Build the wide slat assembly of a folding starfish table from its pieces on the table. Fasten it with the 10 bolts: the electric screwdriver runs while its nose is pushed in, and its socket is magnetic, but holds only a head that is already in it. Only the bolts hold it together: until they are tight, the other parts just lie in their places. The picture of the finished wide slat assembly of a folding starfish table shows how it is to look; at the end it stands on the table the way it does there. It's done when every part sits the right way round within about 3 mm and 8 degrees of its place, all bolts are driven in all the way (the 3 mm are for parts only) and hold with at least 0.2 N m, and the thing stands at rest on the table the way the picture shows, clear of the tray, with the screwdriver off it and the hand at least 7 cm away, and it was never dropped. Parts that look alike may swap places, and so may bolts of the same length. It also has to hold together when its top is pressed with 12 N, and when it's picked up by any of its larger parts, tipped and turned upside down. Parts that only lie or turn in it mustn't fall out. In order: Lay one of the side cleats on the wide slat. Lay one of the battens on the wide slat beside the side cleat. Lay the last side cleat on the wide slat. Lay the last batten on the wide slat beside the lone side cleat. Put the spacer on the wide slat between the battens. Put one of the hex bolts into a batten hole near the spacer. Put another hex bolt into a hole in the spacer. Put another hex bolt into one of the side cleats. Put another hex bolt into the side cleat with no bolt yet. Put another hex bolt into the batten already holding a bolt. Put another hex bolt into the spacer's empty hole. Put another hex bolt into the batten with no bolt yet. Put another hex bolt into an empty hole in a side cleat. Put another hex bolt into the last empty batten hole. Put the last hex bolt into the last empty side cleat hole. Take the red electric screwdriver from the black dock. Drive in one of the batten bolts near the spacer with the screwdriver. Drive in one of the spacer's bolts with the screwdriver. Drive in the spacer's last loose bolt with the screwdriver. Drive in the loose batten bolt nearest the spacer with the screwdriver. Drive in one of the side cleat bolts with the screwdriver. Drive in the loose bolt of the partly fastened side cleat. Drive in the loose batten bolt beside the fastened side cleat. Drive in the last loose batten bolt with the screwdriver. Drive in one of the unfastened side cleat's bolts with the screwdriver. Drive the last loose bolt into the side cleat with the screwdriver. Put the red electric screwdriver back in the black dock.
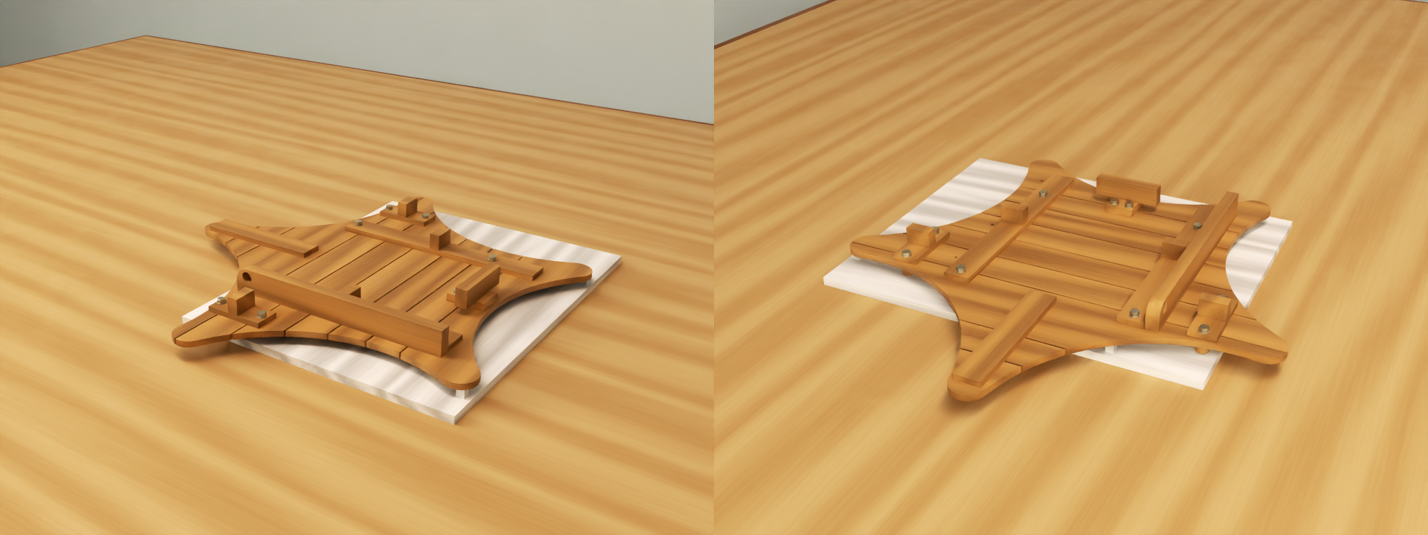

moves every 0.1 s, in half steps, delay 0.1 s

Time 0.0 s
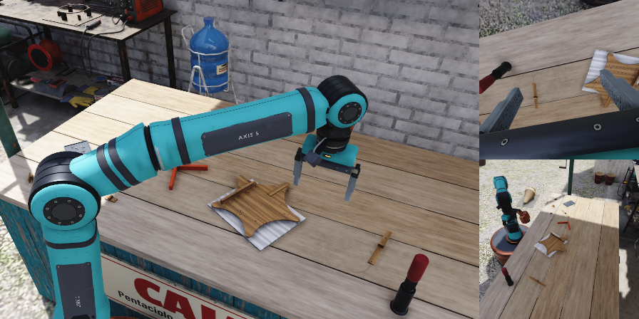C538 R551655418499600501409499541110

R497498499
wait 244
E504502
E524509
E555521
E587534
E606542
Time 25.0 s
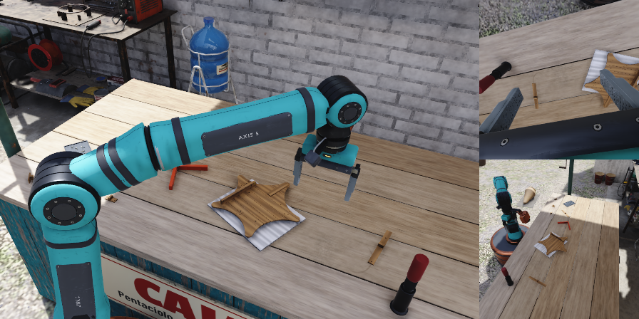C538 R551655418499600501409499541110

E606542
E586534
hold
hold
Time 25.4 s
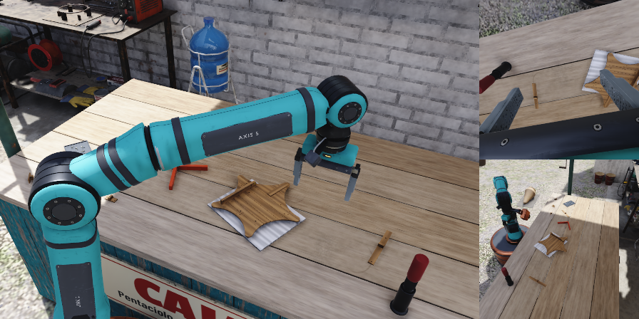C538 R551655418499600501409499541110

hold
hold
hold
hold
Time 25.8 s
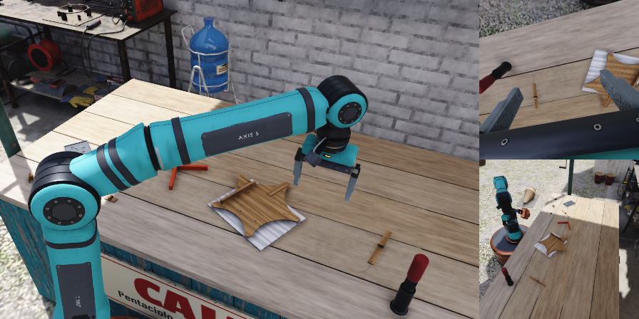C538 R551655418499600501409499541110

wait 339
E489508
E463527
E428551
E396573
E378586
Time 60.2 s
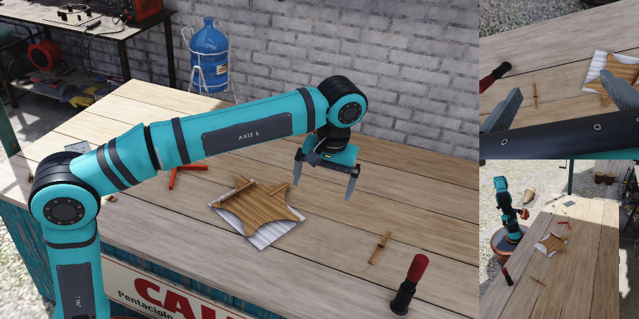C538 R551655418499600501409499541110

E379586
E398572
E432548
hold
